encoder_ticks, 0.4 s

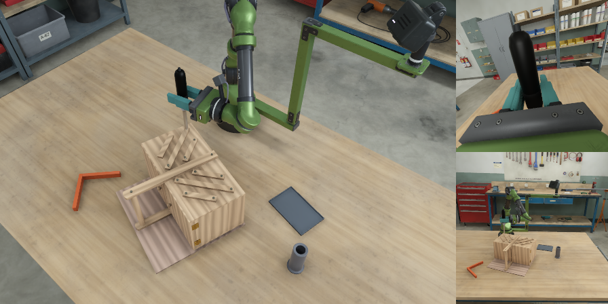R joints -42 13 0 123 -124 144 -98, 289 7 1071, 18 -98 0, -98 -18 0, 34. Camera 813 622 1745, -50 -41 -76, -63 77 0
1573,2192,2047,3443,635,3691,935,34

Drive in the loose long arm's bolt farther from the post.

1575,2197,2049,3447,639,3690,948,0
